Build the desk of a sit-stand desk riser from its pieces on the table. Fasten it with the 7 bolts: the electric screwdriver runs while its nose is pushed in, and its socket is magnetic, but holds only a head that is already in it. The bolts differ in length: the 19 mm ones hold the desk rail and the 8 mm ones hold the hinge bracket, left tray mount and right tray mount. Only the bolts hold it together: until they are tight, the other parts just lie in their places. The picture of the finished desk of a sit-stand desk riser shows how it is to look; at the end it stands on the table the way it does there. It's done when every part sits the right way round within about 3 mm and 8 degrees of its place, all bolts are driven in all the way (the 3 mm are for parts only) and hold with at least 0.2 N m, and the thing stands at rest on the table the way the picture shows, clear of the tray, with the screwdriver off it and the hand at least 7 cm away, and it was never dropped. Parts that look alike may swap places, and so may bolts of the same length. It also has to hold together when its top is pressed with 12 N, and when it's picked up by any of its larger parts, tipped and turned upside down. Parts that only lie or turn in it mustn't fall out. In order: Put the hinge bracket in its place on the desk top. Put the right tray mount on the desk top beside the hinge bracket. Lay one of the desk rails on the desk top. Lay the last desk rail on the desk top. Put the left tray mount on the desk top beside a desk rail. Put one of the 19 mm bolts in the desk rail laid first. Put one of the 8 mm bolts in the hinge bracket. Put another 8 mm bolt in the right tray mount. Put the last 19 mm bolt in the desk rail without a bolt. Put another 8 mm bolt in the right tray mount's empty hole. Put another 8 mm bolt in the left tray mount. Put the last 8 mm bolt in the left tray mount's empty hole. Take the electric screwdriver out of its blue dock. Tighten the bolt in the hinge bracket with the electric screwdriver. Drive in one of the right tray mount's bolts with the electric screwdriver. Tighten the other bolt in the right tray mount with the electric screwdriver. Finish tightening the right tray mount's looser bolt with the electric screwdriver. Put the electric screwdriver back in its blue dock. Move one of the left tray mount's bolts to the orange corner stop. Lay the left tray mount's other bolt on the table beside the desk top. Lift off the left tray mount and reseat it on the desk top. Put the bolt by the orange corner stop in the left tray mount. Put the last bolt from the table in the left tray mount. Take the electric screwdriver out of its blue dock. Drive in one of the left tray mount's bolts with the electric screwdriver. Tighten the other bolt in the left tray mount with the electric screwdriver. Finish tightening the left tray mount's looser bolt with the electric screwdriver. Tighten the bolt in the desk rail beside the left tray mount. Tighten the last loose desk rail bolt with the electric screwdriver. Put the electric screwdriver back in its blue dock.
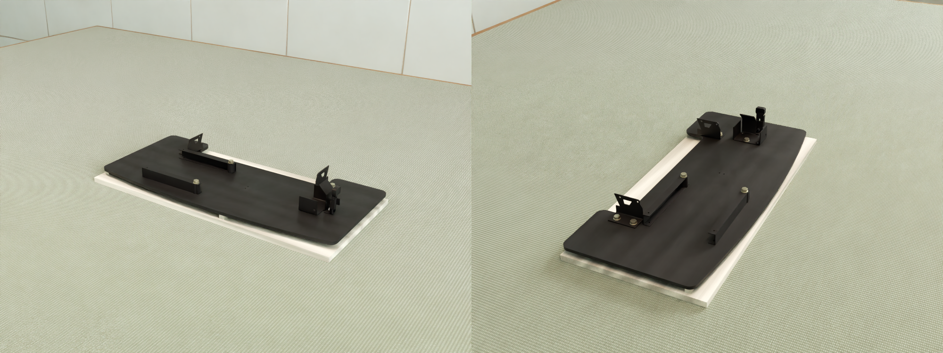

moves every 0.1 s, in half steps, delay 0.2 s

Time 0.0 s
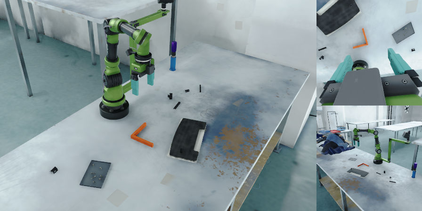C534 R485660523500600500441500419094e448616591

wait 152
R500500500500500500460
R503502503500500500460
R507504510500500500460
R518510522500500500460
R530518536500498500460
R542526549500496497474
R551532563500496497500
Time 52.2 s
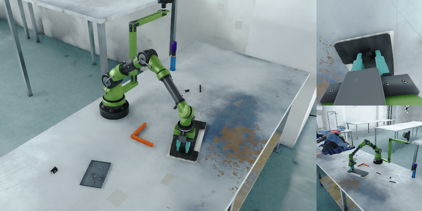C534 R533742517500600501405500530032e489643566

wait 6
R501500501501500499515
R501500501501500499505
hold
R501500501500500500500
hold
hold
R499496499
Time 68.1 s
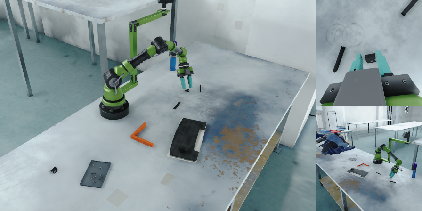C534 R553740660520588456408501460037e505654627

R500518500
R500514500
R500508500500500500462
hold
hold
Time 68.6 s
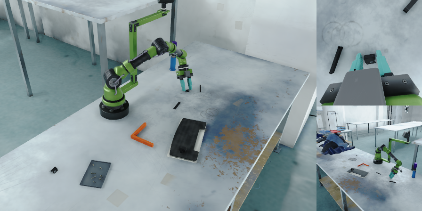C534 R553744660520588456408500460037e505655628

hold
hold
hold
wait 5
Re472480537
hold
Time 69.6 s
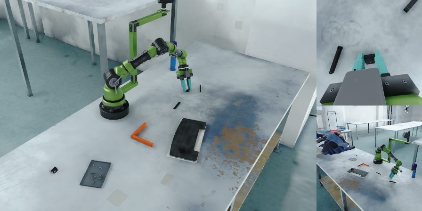C534 R553744660520588456408501460029e505656628

hold
hold
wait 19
R500498500
R500494500
R499484499e500494492
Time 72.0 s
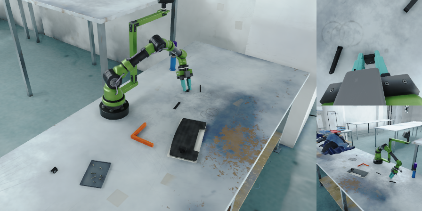C534 R553744660520588456408501460029e502653632

R498470496
R495454485500500503500
R484442461502498507500
R476444437505498510500
R470458423508498515500
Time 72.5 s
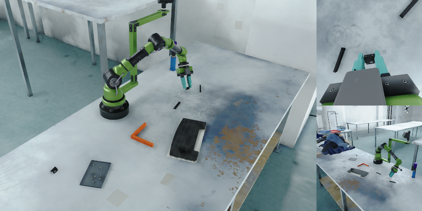C534 R553738658519588456408500460029e500649629

R465474414511496521500
R464488409514494526500e478462417
R465496408517494529500
R465500408520492532500
R465500408523490534500
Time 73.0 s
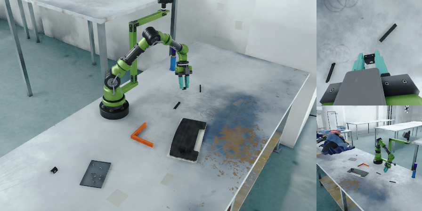C534 R544728637506593465411489456029e493634610

R466498407525490534500
R466498407525492534500e487502426
R462500408527490533500
R461500407528490531500
R462500408530490530500
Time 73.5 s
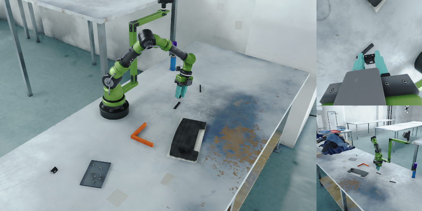C534 R535727611479597486421474444029e488631589

R465502408530490530500
R465502408531490528500
R461502410532492527500e500536438
R458504413532492527500
R454504414534492526500
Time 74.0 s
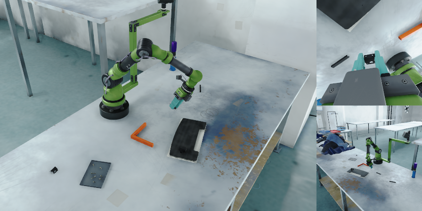C534 R524727585452587510434472430029e486636572

R451502417535494524500
R449500417535494524500
R442498419535494521500
R435498423533496520500e490538458
R429500429530498517500
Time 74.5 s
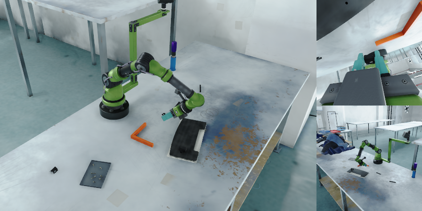C534 R511728562433566532444483419029e486648557

R427504435525498515500
R427512441519498512500
R433526446514498508500
R447546457510500504500
R465552467506500503500
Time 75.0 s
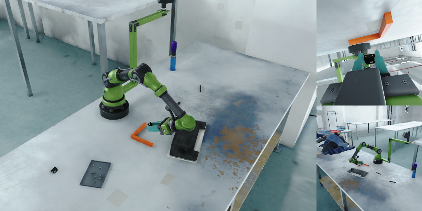C534 R492729542424545546447497415029e483656548

R482538484
R496520496
R501510499
R501506499
hold
